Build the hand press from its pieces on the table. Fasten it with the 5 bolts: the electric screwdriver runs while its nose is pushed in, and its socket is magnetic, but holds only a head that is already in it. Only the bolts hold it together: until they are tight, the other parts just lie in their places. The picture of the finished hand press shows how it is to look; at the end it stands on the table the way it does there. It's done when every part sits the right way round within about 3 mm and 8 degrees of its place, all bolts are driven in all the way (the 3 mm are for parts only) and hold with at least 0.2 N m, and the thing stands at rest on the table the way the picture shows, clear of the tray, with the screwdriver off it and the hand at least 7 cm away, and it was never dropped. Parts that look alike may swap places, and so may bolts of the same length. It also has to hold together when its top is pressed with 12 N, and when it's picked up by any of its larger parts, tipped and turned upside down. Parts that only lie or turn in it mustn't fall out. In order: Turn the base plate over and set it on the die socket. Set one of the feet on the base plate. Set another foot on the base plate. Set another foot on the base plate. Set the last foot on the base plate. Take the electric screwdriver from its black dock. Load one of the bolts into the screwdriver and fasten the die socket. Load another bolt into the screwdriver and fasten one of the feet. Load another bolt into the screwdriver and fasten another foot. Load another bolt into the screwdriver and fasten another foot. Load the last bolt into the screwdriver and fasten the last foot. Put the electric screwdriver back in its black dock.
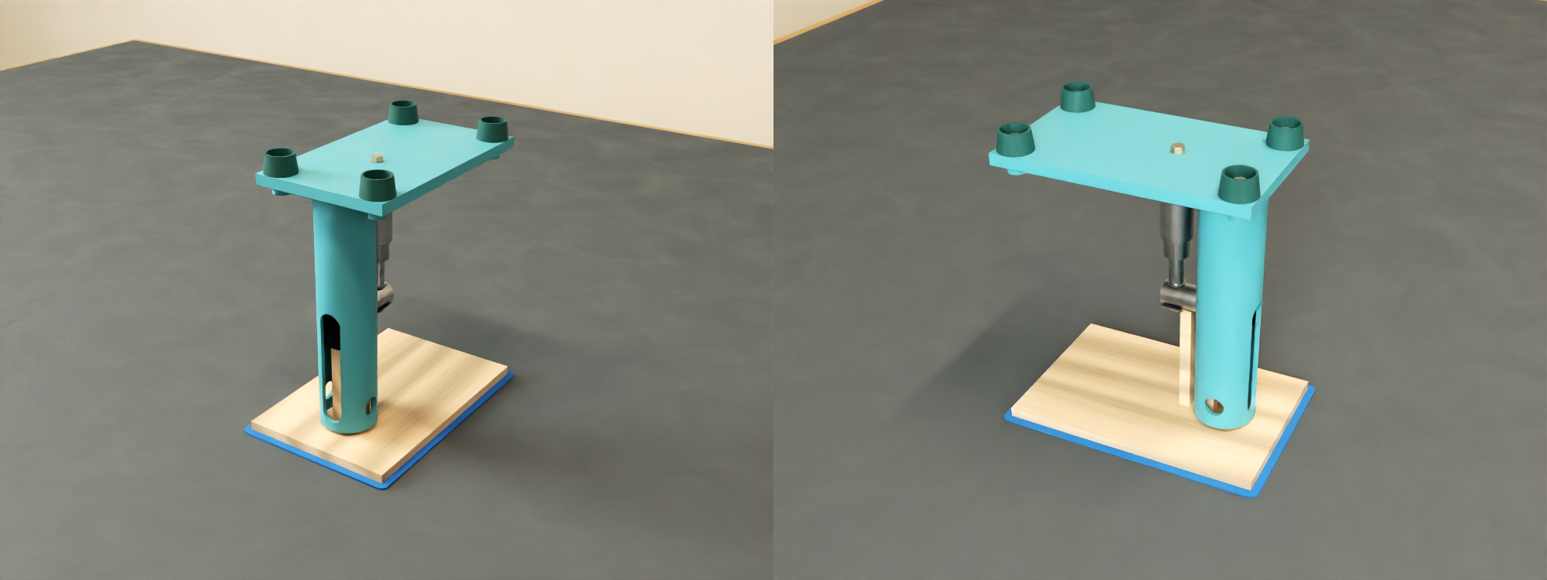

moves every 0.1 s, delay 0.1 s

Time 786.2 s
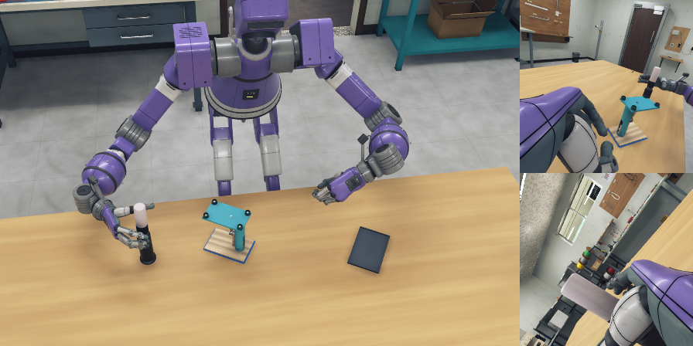C546 R431796491600496500500497400096t515488623i521606624m504606626r487607622e408799585 L551789517435569532551509585003t518466606i518441608m506457574r490460566e609784590

R468501500
R479501500
R490500499
R496500499
R499500500
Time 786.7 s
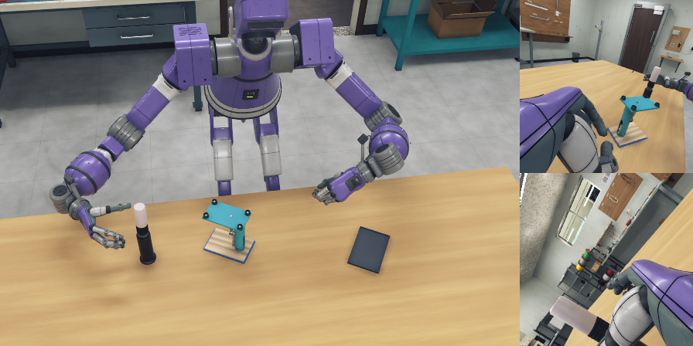C546 R416796491600496500500497400096t515488623i521606624m504606626r487607622e404793579 L551789517435569532551509585003t518466606i518441608m506457574r490460566e609784590

hold
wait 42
Lt500504500i500496500
Lt499509501i499490500
Lt498514500i498485500
Lt498515503i497483503
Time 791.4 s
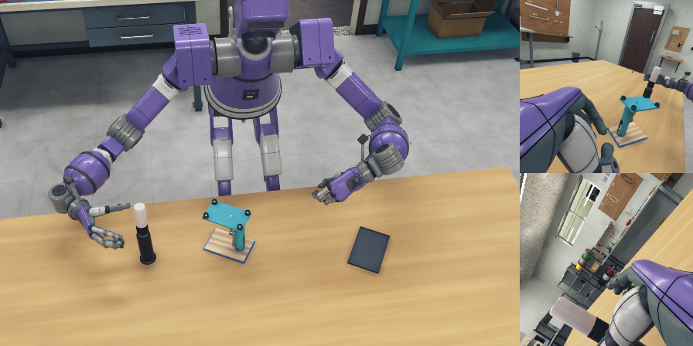C546 R416796491600496500500497400096t515488623i521606624m504606626r487607622e404793579 L551789517435569532551509585009t518470606i518436608m506457574r490460566e609784590

Lt497516510i498483511
Lt499515515i499484517
Lt500518514i500484513
Lt503518508i500488506
Lt501516501i500489499
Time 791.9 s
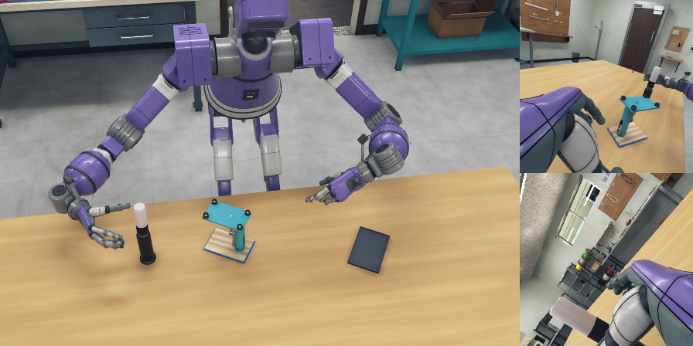C546 R416796491600496500500497400096t515488623i521606624m504606626r487607622e404793579 L551789517435569532551509585049t515496622i515407625m506457574r490460566e609784590

Lt499509499i500492498
Lt498505499
hold
hold
hold
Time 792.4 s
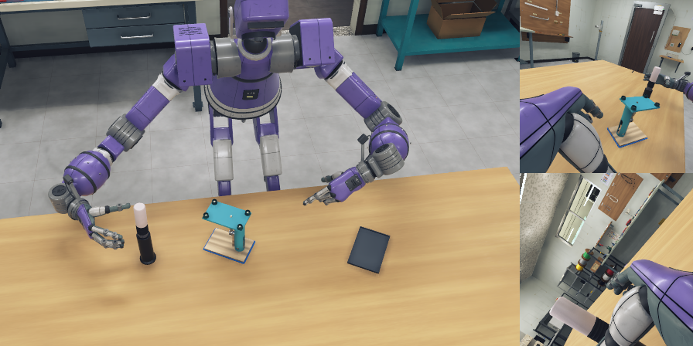C546 R416796491600496500500497400096t515488623i521606624m504606626r487607622e404793579 L551789517435569532551509585071t515512623i515395624m506457574r490460566e609784590

hold
hold
hold
hold
hold
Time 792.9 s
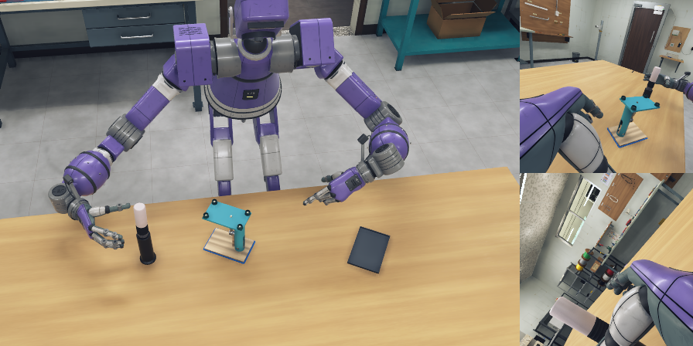C546 R416796491600496500500497400096t515488623i521606624m504606626r487607622e404793579 L551789517435569532551509585072t515512623i515395624m506457574r490460566e609784590

done
